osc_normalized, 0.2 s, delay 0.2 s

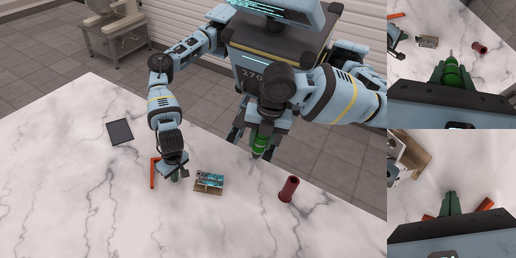R 607 -92 12, 0 0 -100, 99 -16 0, 2. L 505 150 278, -1 -1 -100, -34 94 0, 35. Base. Camera 989 261 798, -58 -40 -71, -58 81 1

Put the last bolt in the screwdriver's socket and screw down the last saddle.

[0.000, 0.000, 0.031, 0.000, 0.000, 0.000, 1.00, 0.000, 0.000, 0.000, 0.000, 0.000, 0.000, 1.00, 0.000, 0.000, 0.000]
